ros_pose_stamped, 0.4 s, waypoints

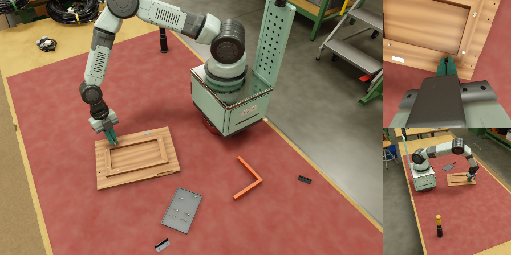R 468 -113 803, -4 30 -95, 99 12 0, 6. Camera 552 655 1690, -33 -57 -76, -86 51 -1
pose: {position: {x: 0.4684, y: -0.1131, z: 0.8035}, orientation: {x: -0.655, y: -0.740, z: -0.102, w: 0.117}}
gripper: {position: 0.0061}

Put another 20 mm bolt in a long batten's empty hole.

pose: {position: {x: 0.4684, y: -0.1131, z: 0.8014}, orientation: {x: -0.655, y: -0.741, z: -0.104, w: 0.111}}
gripper: {position: 0.0000}
